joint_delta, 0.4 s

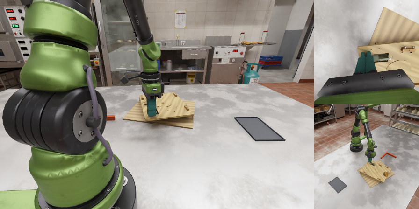R joints 18 20 -2 123 -10 44 44, 317 -114 51, -1 0 -100, 97 24 -1, 5. Camera -174 -122 314, 90 -2 -43, -3 -100 -1

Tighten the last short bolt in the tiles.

R500502499502507491508499
